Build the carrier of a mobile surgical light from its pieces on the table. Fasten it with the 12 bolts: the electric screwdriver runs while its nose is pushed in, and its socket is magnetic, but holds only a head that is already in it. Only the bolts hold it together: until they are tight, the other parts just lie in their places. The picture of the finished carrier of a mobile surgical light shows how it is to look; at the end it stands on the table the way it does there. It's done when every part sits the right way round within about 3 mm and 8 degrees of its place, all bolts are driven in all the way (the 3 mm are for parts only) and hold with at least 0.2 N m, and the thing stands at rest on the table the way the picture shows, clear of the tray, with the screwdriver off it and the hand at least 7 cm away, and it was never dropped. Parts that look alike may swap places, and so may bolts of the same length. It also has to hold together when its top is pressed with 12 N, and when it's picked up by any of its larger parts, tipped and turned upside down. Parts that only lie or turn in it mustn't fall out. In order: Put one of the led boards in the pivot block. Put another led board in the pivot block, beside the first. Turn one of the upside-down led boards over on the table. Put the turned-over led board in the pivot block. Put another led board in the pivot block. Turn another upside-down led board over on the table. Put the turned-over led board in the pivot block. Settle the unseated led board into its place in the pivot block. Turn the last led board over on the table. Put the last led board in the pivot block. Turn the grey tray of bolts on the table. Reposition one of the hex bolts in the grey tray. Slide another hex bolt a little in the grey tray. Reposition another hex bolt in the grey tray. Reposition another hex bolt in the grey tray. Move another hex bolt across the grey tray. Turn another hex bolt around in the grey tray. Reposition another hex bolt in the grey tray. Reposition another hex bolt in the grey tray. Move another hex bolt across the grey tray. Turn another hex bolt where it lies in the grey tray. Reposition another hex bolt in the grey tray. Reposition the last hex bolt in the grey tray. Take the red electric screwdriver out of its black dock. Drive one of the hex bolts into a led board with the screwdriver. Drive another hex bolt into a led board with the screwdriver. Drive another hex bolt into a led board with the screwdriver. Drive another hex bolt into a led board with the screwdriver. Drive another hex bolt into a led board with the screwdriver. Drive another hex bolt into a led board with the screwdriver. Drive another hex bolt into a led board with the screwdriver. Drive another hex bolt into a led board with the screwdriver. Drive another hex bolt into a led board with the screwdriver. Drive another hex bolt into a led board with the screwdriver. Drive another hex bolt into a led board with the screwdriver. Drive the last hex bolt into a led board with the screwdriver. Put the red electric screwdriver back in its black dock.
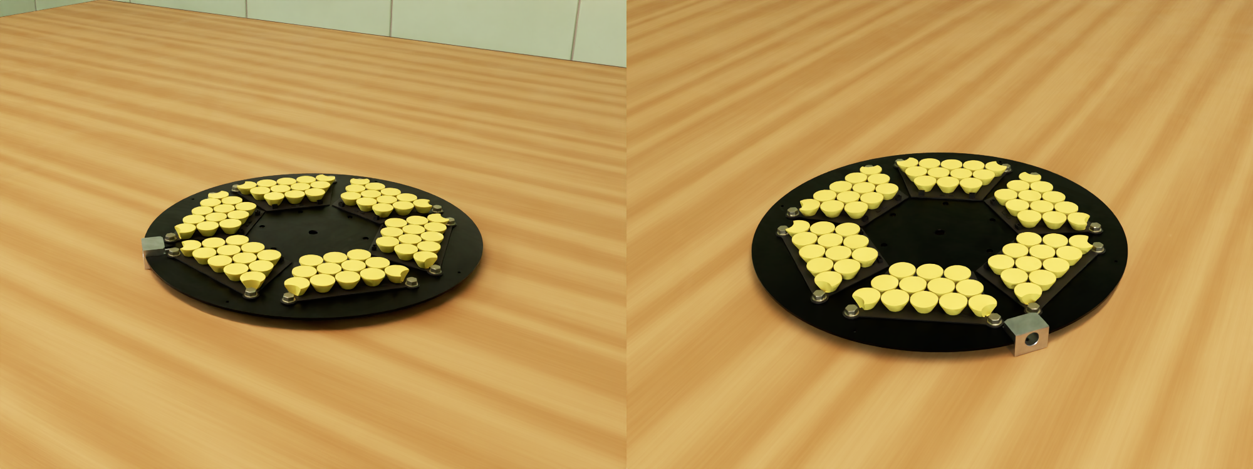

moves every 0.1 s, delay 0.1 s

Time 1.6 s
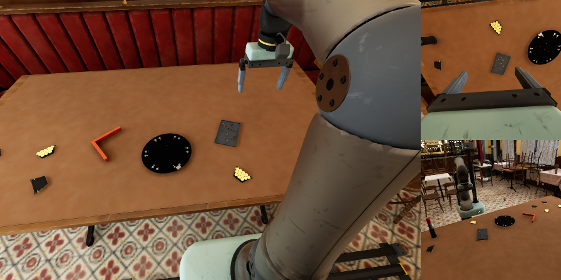C551 R537586374500600500401500489110e534521284

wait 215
R500500500500500500460
R499506498500498500460
R498515494500496500461
R496524489500493500500
R494532484500490500500
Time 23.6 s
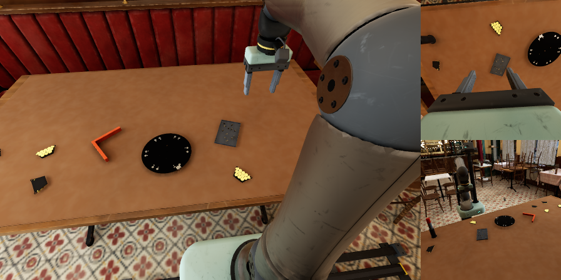C551 R536590373500600500401500484050e534521282

R494538482500488500500
R495541481500487500500
R495544481500487500500
R495545481500488500500
R494545481500488500500
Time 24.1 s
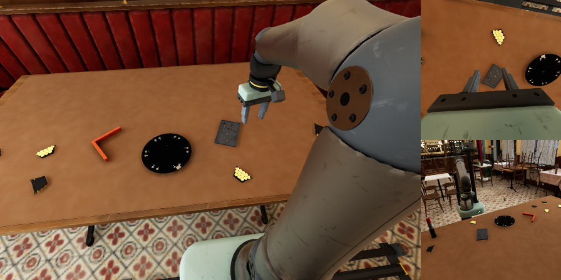C551 R533613362500600500408500462050e534520279

R494544480500487500500
R494544480500487500500
R494544481500487500500
R495543482500488500500
R496542482500488500500
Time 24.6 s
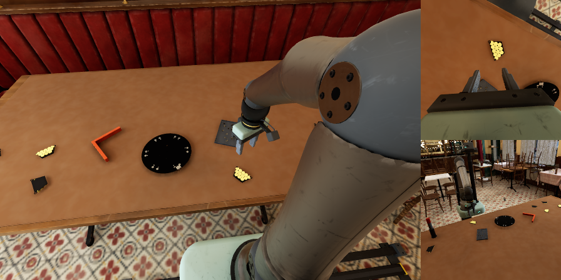C551 R530638351500600500420500440050e533521284

R496535484500489500500
R497525487500492500500
R498515492500496500500
R499506497
hold
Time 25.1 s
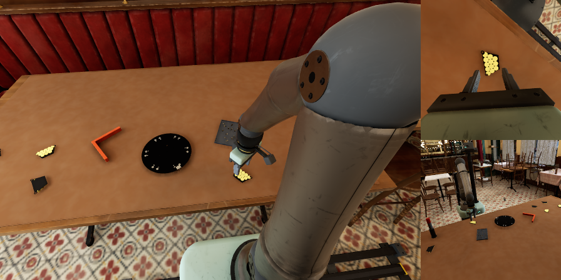C551 R528653345500600500430500429050e533523290

hold
hold
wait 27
R500500500500499500500
R500505500
R500511500501498501500
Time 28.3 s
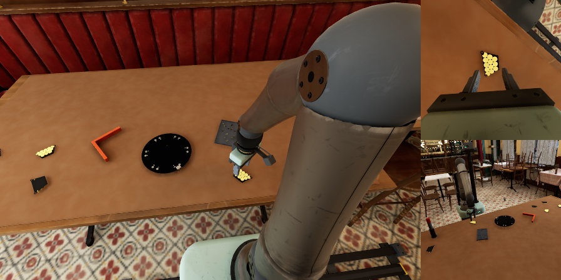C551 R528653345500600500430500429050e533523291

R500515500
R500515500500499500500
R500514500
R500511500500499500500
R500507501
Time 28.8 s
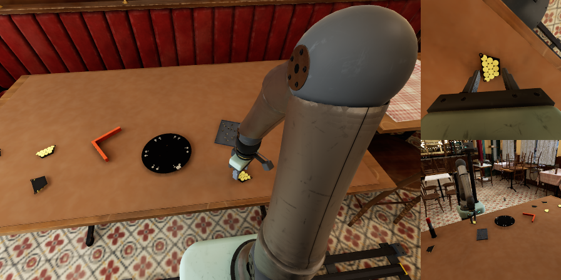C551 R528661345500600501432500427050e533525298

hold
hold
R500500499500500500497
hold
R500500500500500500497
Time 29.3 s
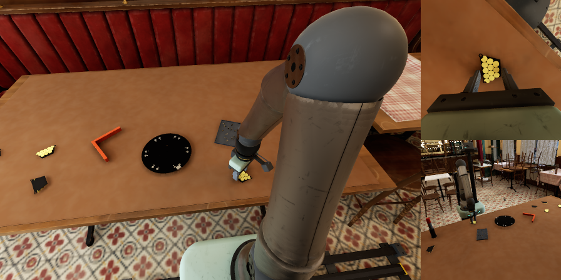C551 R528662345500600501432500427047e533526299

hold
R500500500500500500497
hold
R500500500500500500497
hold
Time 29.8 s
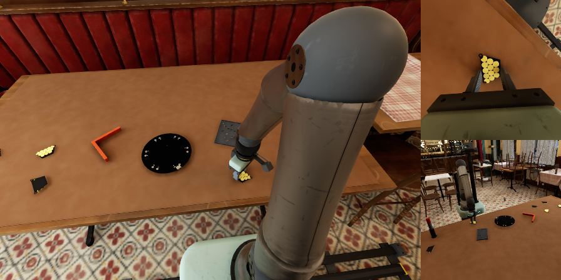C551 R528662345500600501432500427038e533526299

R500500500500500500497
hold
R500500500500500500497
hold
R500500500500500500497
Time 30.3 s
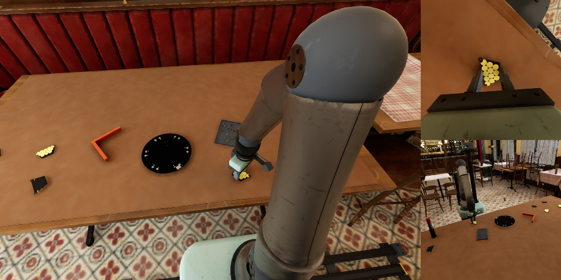C551 R528662345500600501432500427037e533526299

hold
R500500500500500500497
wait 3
R501493500
R500484501
R494478504500498500500
R485476508500494500500
R473478513500490500500
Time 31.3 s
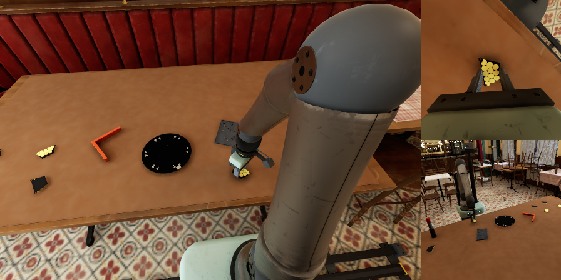C551 R526654346500600501434500425037e532523292

R464482517500487500500
R461485519500486500500
R462484520500485500500
R461485521500485500500
R460489521500485500500
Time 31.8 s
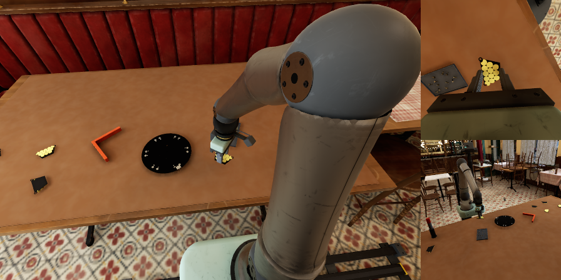C551 R507644356500600501456501410037e528524295

R460494522500486500500
R460497523500487500500
R459501523500487501500
R458505522500488501500
R459509522500489500500
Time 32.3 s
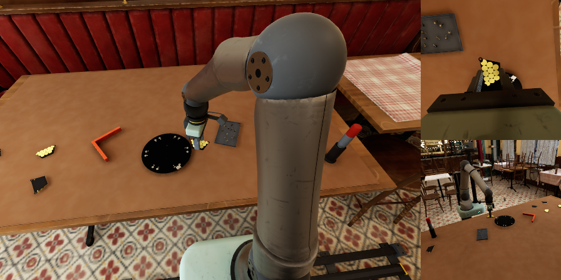C551 R484642368500600500481500402037e520531308

R461512523501489500500
R462514522501490500500
R463515522500490501500
R464516521500491501500
R466515520501492500500
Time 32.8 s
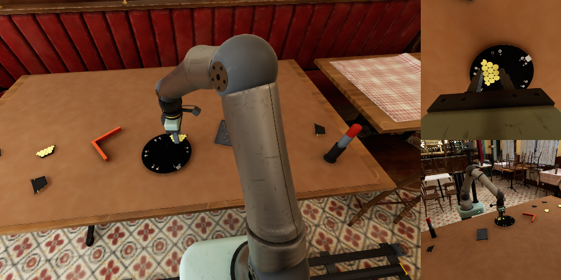C551 R463650380500600500501500400037e509543323

R472512515501493500500
R481509511500495500500
R490505506500497501500
hold
hold
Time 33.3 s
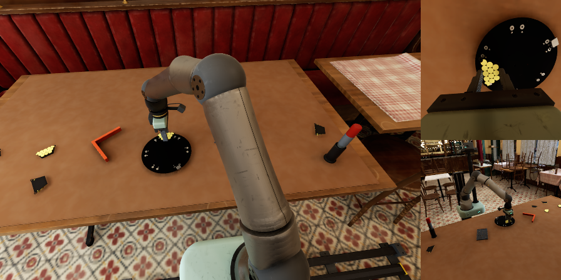C551 R451655386499600500511500401037e504551329

hold
hold
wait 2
R501503499500501500500
R501509498
R501511498500501500500
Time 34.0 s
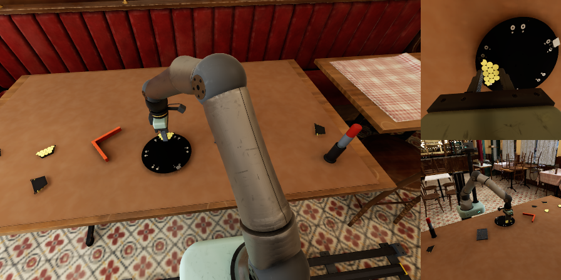C551 R452656386499600500510500400037e504551329

R501510499
R501507499
R500505500
R500503501
hold
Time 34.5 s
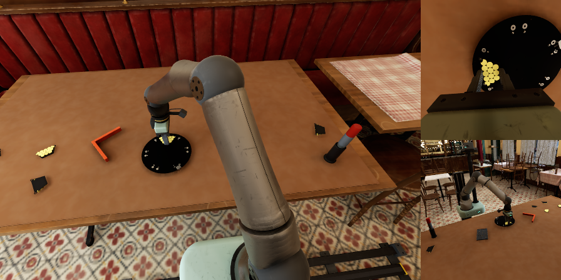C551 R452660386499600500509500400037e503552330

R500501500
hold
hold
R500501500500500500509
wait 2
R500496500
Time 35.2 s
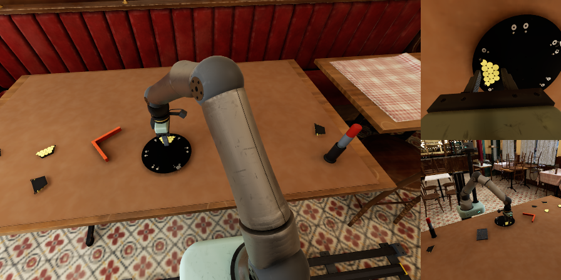C551 R452660386499600500509500400046e503552330

R499490501
R499484501
R500481501
R501481500
R501484500
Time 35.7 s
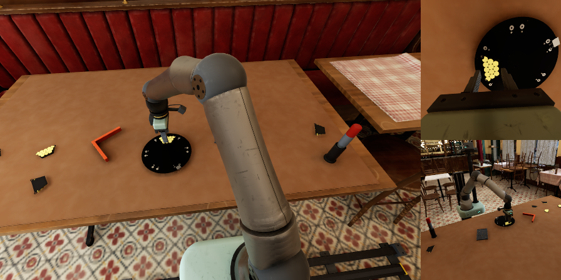C551 R452653386499600500509500400046e505549328

R500490500
hold
hold
R500500500
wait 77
B500502500
B500508500
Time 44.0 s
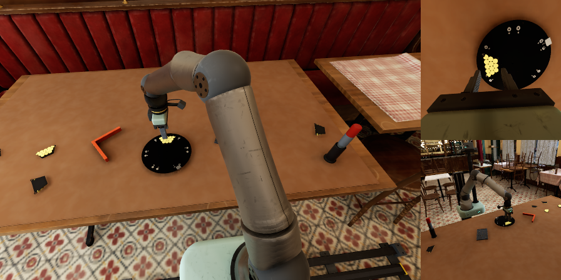C551 R452649386499600500509500400046e505548327

B500516500
B500524501
B500531501
B500538500
B500544500
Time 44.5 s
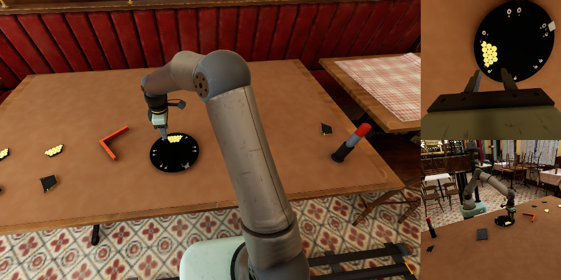C551 R452649386499600500509500400046e503548327

B500550501
B500555501
B500560501
B501563501
B501566501
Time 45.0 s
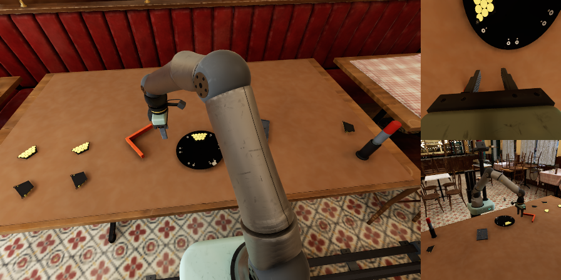C551 R452649386499600500509500400046e501548327

B500568501
B500569502
B501569502
B501569501
B500568501
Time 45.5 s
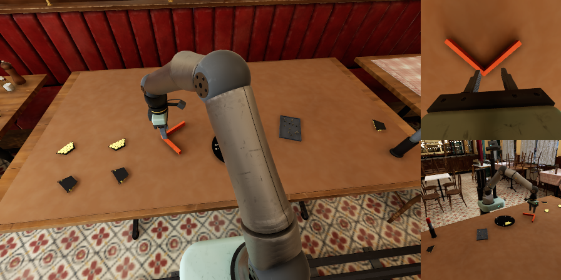C551 R452649386499600500509500400046e501548327

B501565501
B501561501
B500557501
B501553501
B501548501
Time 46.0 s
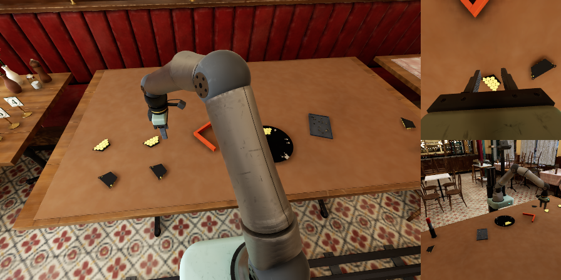C551 R452649386499600500509500400046e502548327

B500542501
B501535500
B501528500
B500520500
B500513500
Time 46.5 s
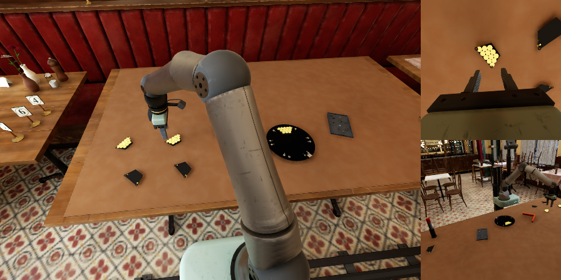C551 R452649386499600500509500400046e504548327

hold
hold
hold
hold
hold
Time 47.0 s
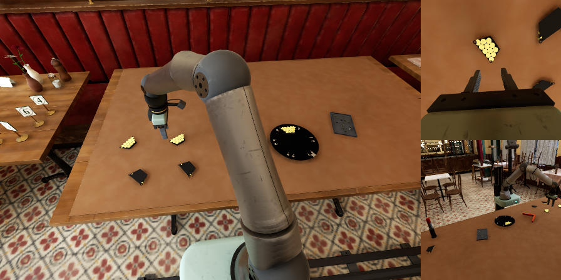C551 R452649386499600500509500400046e505548327

hold
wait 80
R500500500500499500504
R505501501500493500500
R511502502500485500500
R517504503500478500500
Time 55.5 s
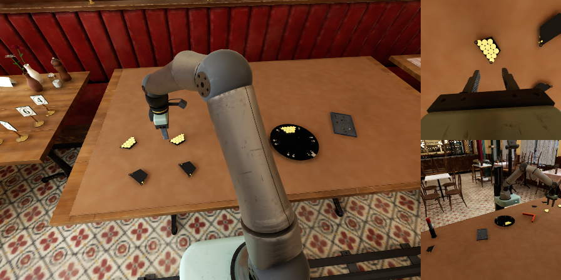C551 R454650387499600500521500402050e507548328

R521505504500474500500
R520504503500475500500
R517504502500479500500
R510503501500487500500
R504501500
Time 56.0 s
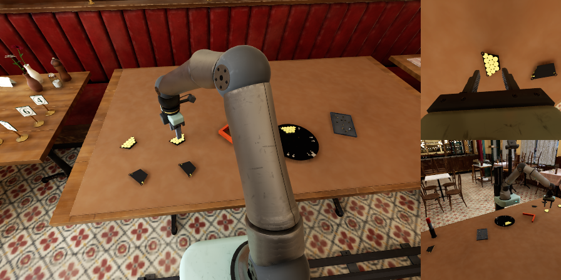C551 R464652388499600500558500418050e514547330

hold
hold
hold
R500502500
R499508499500498500500
R497514498500497500500
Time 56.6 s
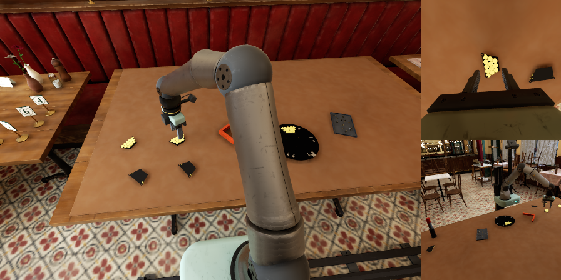C551 R464653388499600500558500419050e514548331

R497517498501497500500
R498518498
R499515499500499500500
R500511499
R500505500
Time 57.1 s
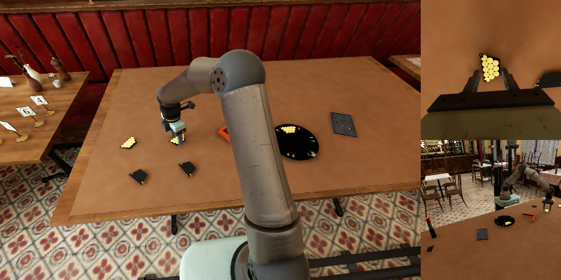C551 R463662387499600500562500421050e513551333

hold
hold
R500500500500500500497
hold
R500500500500500500497
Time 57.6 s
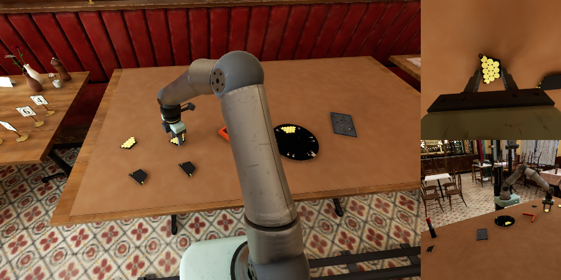C551 R463662387499600500561501421047e512551333

hold
R500500500500500500497
hold
R500500500500500500497
hold
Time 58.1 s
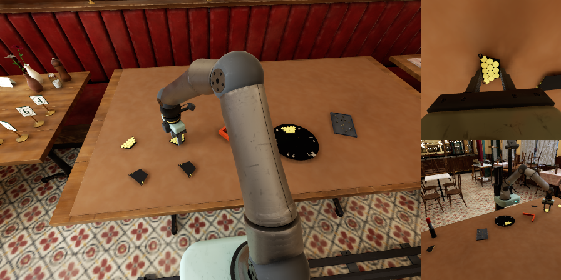C551 R463662387499600500562501421038e512551333

R500500500500500500497
hold
R500500500500500500497
hold
R500500500500500500497
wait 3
R500493500
R500485500
R507479499500503500500
R517478499500507500500
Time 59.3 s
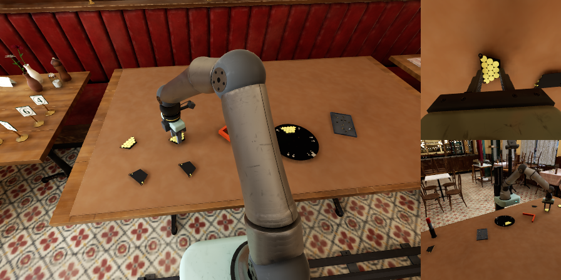C551 R463658387499600500561501421037e514548331

R529481500500511500500
R538485502500515500500
R542487502500517500500
R544488501500517500500
R545489502499517499500
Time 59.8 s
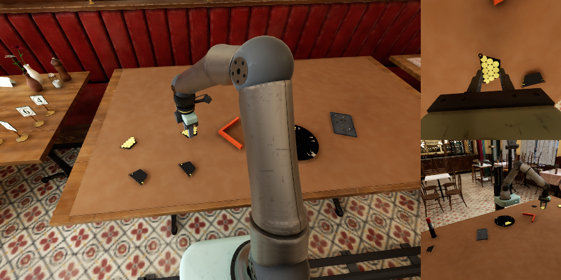C551 R482649387499600501539501408037e524540323

R545488502499517500500
R546488502500517500500
R546488503500517500500
R545490504500517500500
R546492503500517499500
